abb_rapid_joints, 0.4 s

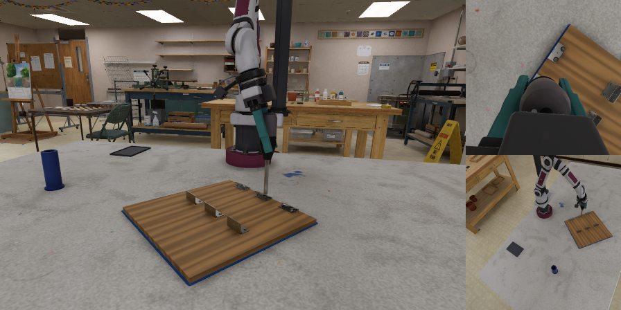R joints -4 21 115 15 49 -109, 364 105 149, 6 32 -94, 98 -17 0, 38. Camera 1015 151 295, -95 -20 -26, -21 98 2
MoveAbsJ [-4.4,20.8,115.3,15.0,49.2,-109.1], vmax, fine, tool0;
g_MoveTo 37.9;

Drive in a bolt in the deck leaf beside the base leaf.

MoveAbsJ [-4.5,21.4,115.6,15.7,48.2,-109.5], vmax, fine, tool0;
g_MoveTo 27.8;
